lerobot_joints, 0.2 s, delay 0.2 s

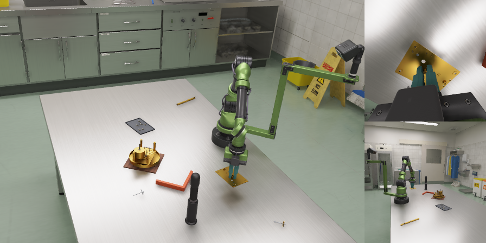R joints -18 25 -1 107 -14 56 -9, 386 120 82, 0 1 -100, 17 -98 0, 9. Camera 1715 333 1079, -82 -28 -50, -36 93 7
{"j1.pos": -18.1, "j2.pos": 24.6, "j3.pos": -1.2, "j4.pos": 107.4, "j5.pos": -13.8, "j6.pos": 56.0, "j7.pos": -8.6, "grip.pos": 10}

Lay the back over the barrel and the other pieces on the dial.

{"j1.pos": -9.1, "j2.pos": 22.7, "j3.pos": -5.3, "j4.pos": 106.5, "j5.pos": -13.2, "j6.pos": 59.7, "j7.pos": -14.3, "grip.pos": 7}
